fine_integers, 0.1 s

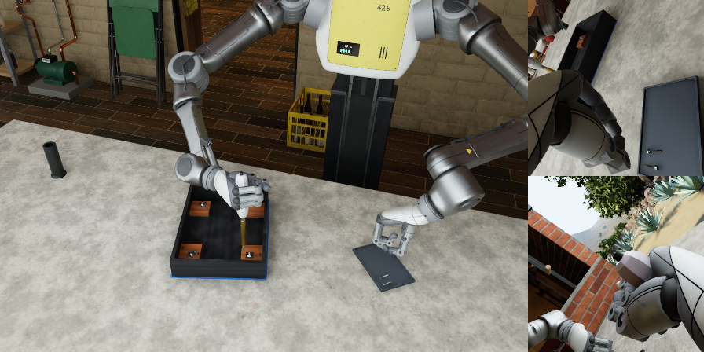R 665 -113 228, -30 95 5, 95 30 4, 0, tips 23 66 114, 22 45 69, 6 43 69, -11 40 64. L 644 172 85, 28 -6 -96, 25 97 2, 0, tips 18 -43 122, 20 -59 124, 7 -46 79, -11 -44 71. Base. Camera 1455 126 863, -77 -25 -59, -32 95 0
66512,-11264,22771,-9271,-13166,-10250,0,2286,6559,11405,2227,4454,6926,605,4350,6910,-1067,4026,6411,64410,17164,8494,3680,28236,-272,0,1840,-4284,12210,1955,-5853,12370,720,-4640,7853,-1074,-4357,7095,0,0,0

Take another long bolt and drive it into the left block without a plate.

66525,-11255,22780,-9291,-13232,-10237,0,2378,6904,11198,2302,5053,6319,637,4655,6519,-1145,4698,5769,65425,16746,7406,6533,29592,-233,0,1740,-3984,12210,1855,-6153,12370,620,-4740,8053,-1074,-4386,7161,4,5,-1
